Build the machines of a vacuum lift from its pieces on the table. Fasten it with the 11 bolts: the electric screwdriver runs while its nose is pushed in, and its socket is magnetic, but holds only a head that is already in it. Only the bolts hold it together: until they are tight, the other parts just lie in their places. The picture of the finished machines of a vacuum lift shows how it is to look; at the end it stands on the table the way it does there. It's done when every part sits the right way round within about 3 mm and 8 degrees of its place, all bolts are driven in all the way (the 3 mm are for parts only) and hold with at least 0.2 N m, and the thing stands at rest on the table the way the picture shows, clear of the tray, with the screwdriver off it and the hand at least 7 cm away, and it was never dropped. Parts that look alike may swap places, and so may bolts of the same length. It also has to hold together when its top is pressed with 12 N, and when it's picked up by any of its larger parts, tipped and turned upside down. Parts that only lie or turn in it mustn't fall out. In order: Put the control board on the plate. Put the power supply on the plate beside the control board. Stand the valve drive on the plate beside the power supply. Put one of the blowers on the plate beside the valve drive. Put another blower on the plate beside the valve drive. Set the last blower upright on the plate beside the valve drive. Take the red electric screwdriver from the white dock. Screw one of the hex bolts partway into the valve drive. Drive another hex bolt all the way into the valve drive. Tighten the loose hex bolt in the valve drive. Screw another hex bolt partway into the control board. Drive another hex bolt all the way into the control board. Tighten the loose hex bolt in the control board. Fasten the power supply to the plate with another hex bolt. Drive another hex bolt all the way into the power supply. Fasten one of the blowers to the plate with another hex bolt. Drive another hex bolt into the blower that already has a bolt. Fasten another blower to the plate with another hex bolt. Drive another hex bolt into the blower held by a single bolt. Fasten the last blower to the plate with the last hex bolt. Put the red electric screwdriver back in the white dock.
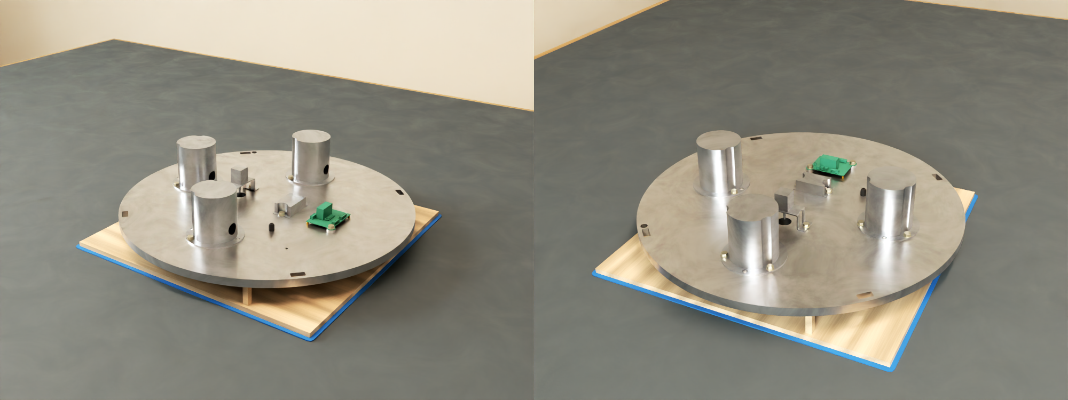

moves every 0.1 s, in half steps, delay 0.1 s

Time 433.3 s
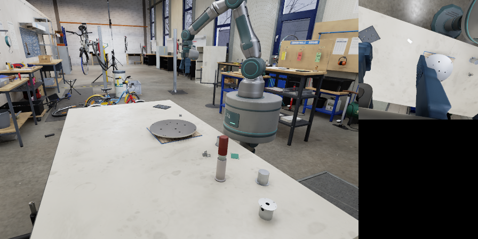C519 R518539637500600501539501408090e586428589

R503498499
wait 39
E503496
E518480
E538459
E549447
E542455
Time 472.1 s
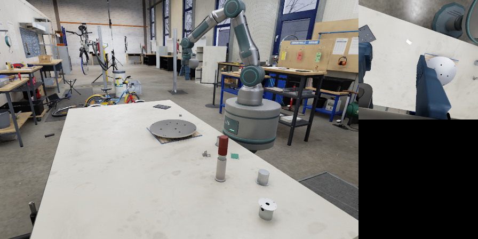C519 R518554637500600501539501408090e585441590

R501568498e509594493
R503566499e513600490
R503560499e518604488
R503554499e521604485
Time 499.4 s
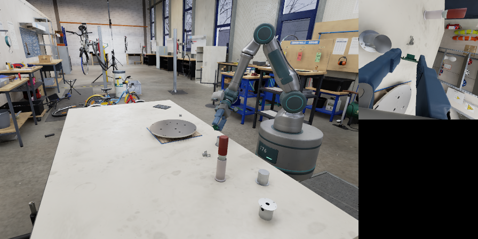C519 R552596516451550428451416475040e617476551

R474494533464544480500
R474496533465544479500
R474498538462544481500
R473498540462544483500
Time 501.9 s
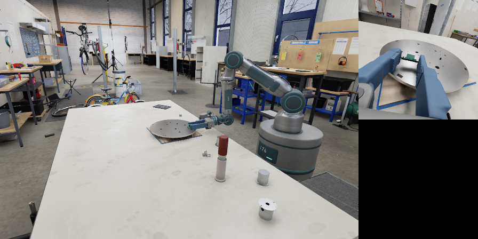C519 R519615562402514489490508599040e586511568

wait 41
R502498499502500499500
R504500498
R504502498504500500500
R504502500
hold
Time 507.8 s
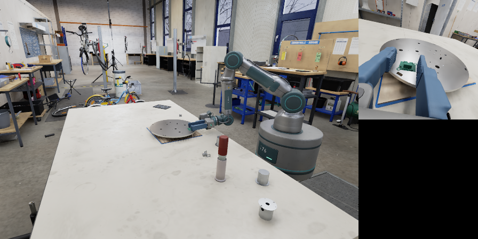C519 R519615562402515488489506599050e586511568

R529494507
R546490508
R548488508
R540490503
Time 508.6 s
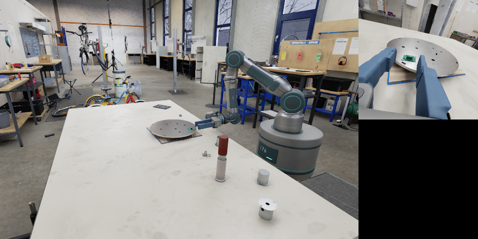C519 R530614564402514488489506599050e589510574

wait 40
R502496499500500500483
R502484499
R502468499
R501450496507494496500
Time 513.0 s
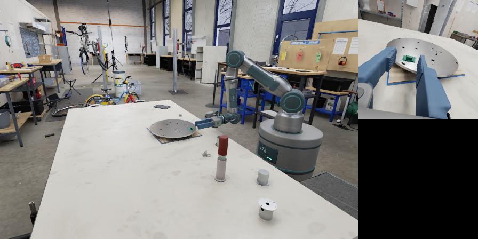C519 R530613564402514488489506599044e590509574

R495438491518484489500
R492450487528472482500
R492476485535464479500
R490496487539460476500
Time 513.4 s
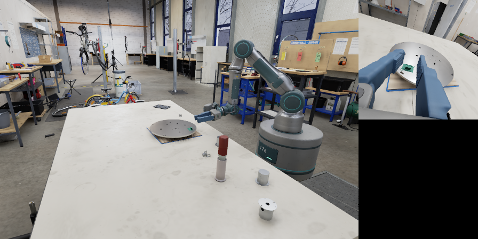C519 R528602562405523480478495597033e601494569

R491502486542458474500
R492504486541458473500
R493504488542458472500
R492504491542458473500
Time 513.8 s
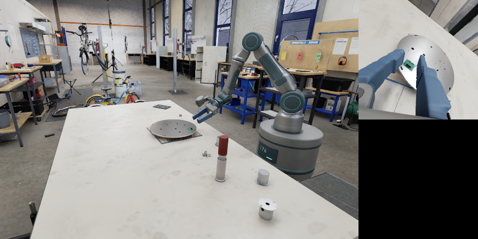C519 R526603560420548463447475581033e610485565

R492502493541460475500
R491502491541460474500
R492500490541458473500
R493500492542458474500
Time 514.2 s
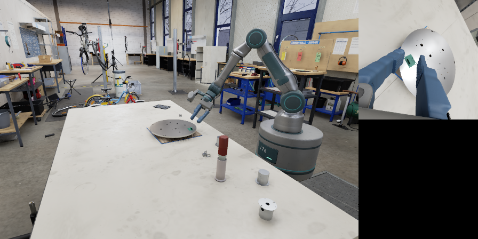C519 R524604558444573461421467552033e612481559

R495502495543458475500
R495504495542460474500
R496504497541460475500
R494502496543458475500
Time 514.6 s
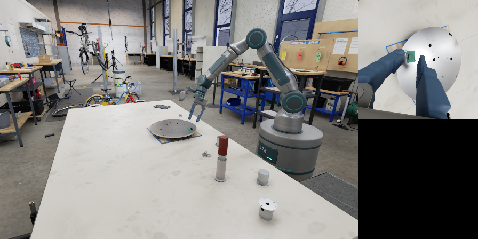C519 R521605557470591473405473515033e608482553

R492500498542460474500
R492506497534470480500
R496516499522480489500
R502516500511490494500
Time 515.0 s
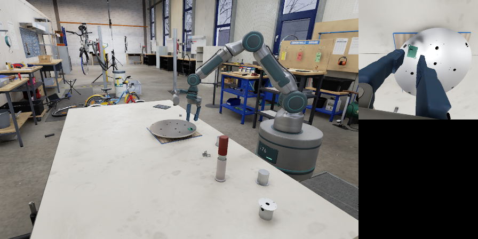C519 R518606556491599495402490482033e601487546

hold
hold
hold
hold
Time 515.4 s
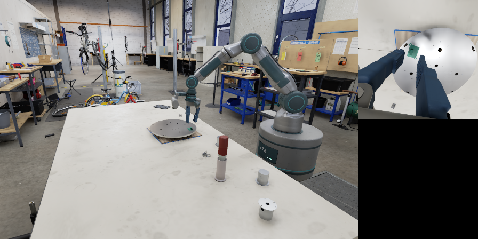C519 R518608557494600499403494478033e599488545

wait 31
R502498498
R501510496500502500500
R499524496500504500500
R497534495500506500500
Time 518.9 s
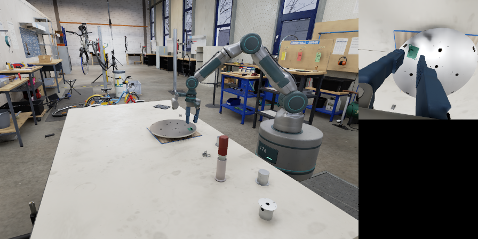C519 R518610556494600499403494479033e598489545

R497536495
R499530496500502500500
R501522496
R502512498
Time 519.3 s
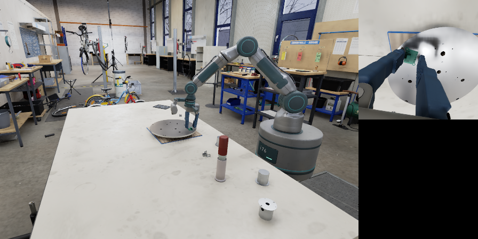C519 R517617556494600499402494481033e594492545

hold
hold
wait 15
R502498498
R502500498
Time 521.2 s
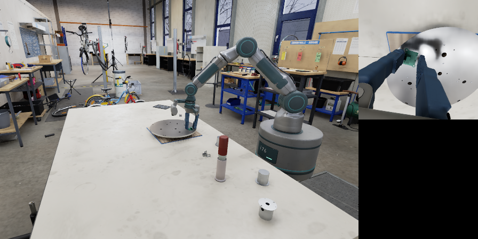C519 R517619555494600499402494481033e594493545

R504502501
R506504501500502502500
hold
R504500499
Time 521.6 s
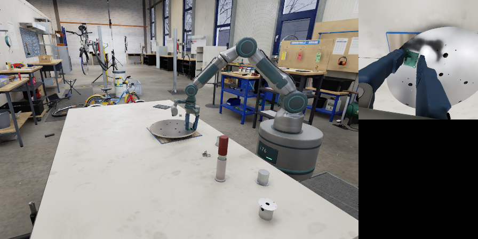C519 R518620556494600499402494482033e593493545

R502502498
R502498498
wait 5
R502498498500500500486
hold
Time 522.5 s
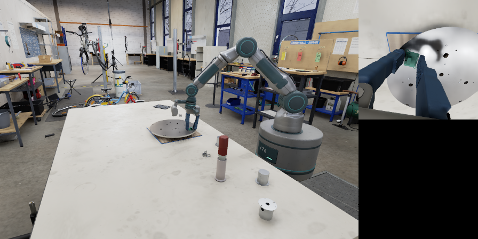C519 R518620556493600499402493482033e594493545

hold
R502498500500500500494
hold
R502498500500500500493
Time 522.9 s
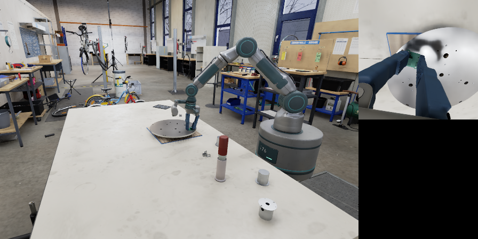C519 R518620556494600499402494482022e594493545

R502498500500500500504
hold
hold
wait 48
R500490500
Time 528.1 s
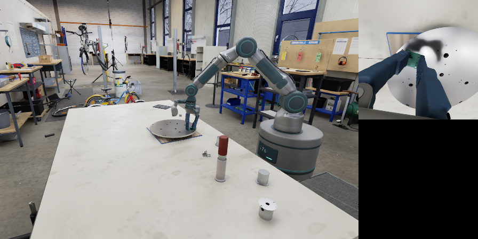C519 R518620556494600499402494482022e593493545

R498474500502502500500
R486468510502514502500
R468476531500536500500
R451488548498554500500
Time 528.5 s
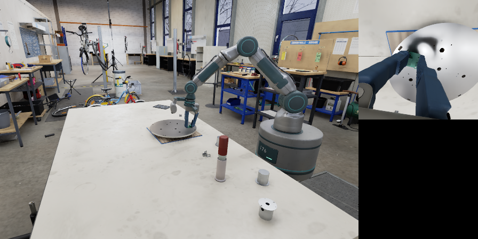C519 R516615557493600500401493490022e595492545

R443492553500562500500
R441488552502562502500
R443484553502562502500
R445486552501562502500
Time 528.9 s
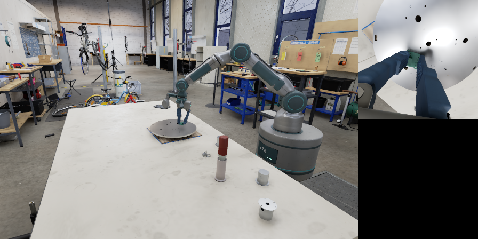C519 R503614569494600502406494535022e588500550

R445492550501562502500
R446494550501562502500
R444494552501560502500
R450498546501554501500
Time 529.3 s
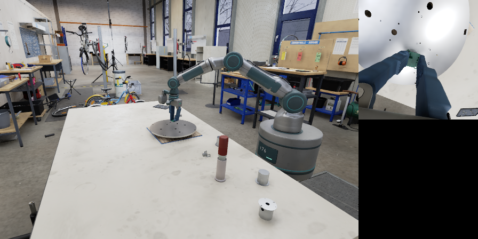C519 R491612580496600504432494573022e581512555

R462510536502544501500
R477518523502530501500
R491522511
R499516502
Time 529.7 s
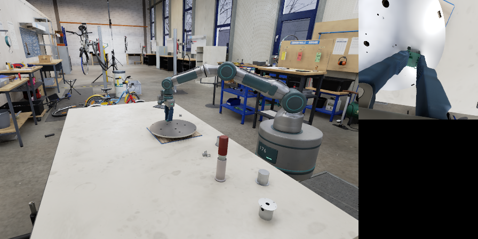C519 R483615587497600506456494589022e574526559

R503506499500500500500
hold
hold
hold
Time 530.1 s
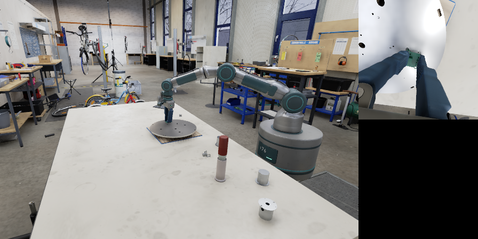C519 R483617587497600506456494589022e574528559

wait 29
R504498497
R504500496
R504502496501500498500
R502502496
R502504496
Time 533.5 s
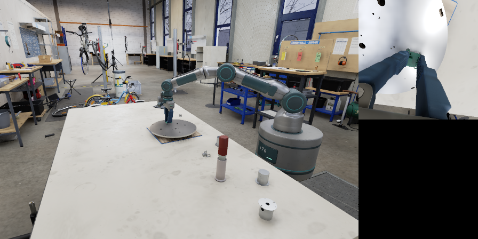C519 R483618587498600506456494589022e573528559

R505504498
R506502501
R504500502
R503496499
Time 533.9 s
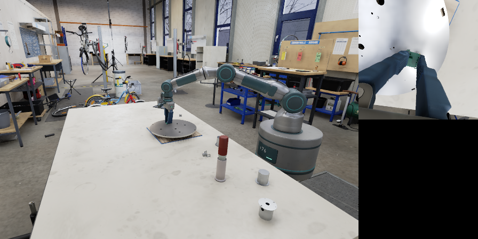C519 R483619587498600506456494589022e573529559

hold
hold
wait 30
R504496502
hold
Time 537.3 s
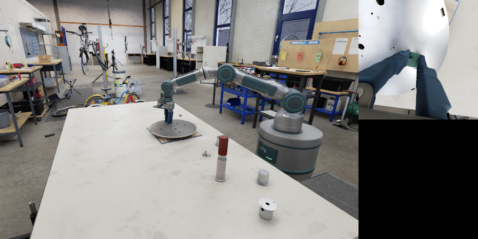C519 R483619587498600506456494589022e573529559

hold
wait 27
R504496497
R502496496
hold
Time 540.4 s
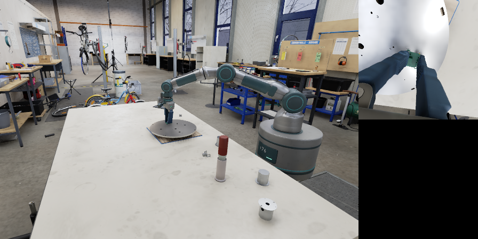C519 R483619587498600506456494589022e573529559

hold
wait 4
R503496499500500500515
R503496499500500500506
hold
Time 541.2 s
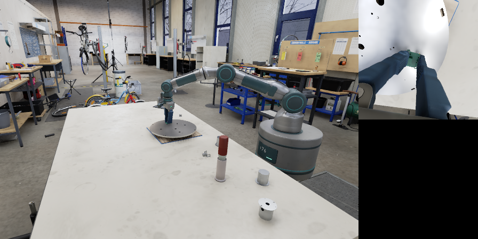C519 R483619587498600506456494589024e573529559

hold
hold
hold
R503494499
R502488501
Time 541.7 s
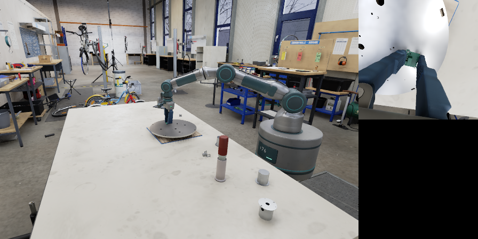C519 R483619587498600506456494589029e573529559

R501472503
R504450502
R504442500
R504450497
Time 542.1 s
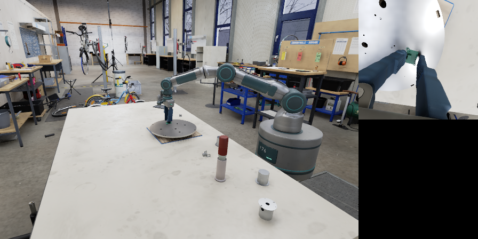C519 R483612587498600506456494589029e574526559

R502470496
R504486497
hold
hold
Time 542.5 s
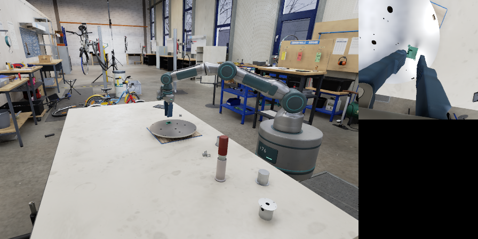C519 R483607587498600506456494589029e575526559

R503496499
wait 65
R504496502500502500511
R509496513500504500500
R515496529502506501500
R523494553502510501500
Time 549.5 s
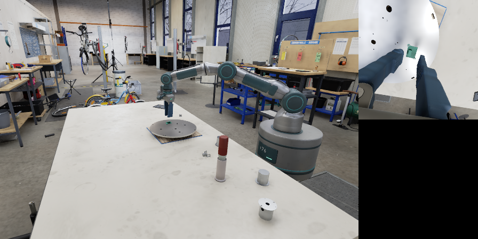C519 R483607588499600506457494590040e575526559

R529490575502516501500
R533492589504518502500
R535496591504518501500
R540498591504518501500
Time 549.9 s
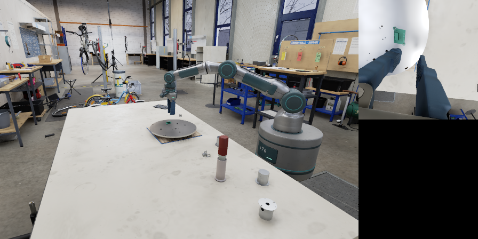C519 R489606603499600508466492594039e577524566

R544498592504518501500
R543494591504518501500
R541494593504518501500
R540494592504520501500
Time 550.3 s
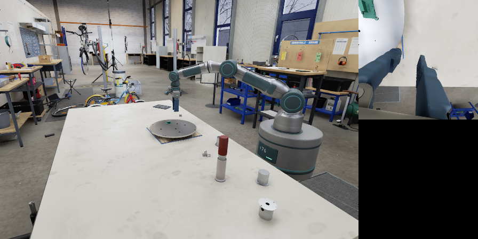C519 R498606626499599510481490598040e582525578

R539494592504520501500
R539496588504518503500
R536502580504516502500
R527508554504510500500
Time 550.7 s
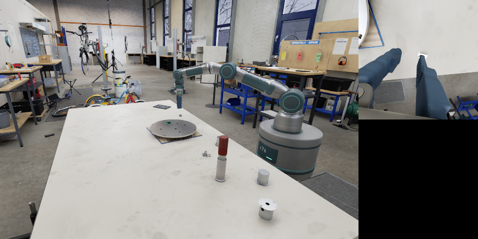C519 R506606645499599512495488599039e585530587

R513516526
R504510506502502500500
R504504500
hold
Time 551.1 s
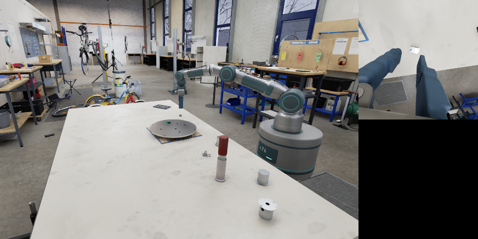C519 R508609651500599513499487599040e585533589

R504496498
hold
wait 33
R504504500
R504518500
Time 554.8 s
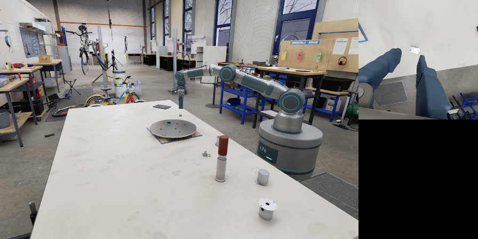C519 R508609651500599514499486599040e585533589

R502536504
R502550510
R502554510
R502548508
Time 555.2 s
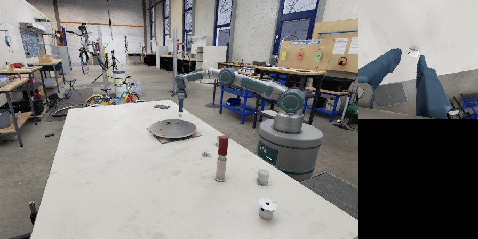C519 R508618653500599513499487599039e585538590

R502540504
R502532504
R502518502
R502506498
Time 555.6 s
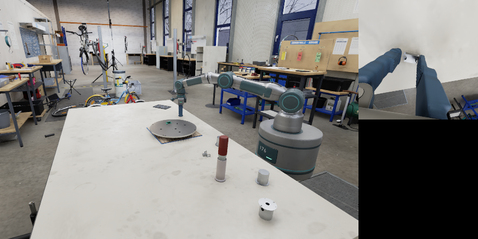C519 R507626654500599513499487599040e584544591

hold
hold
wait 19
R504498498
R506500498
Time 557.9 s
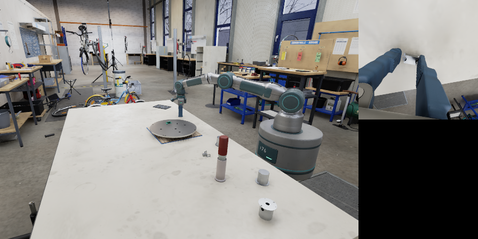C519 R507627654500599514499486599040e583545591

R506500498
R504498498500498500500
R502498498500498500485
hold
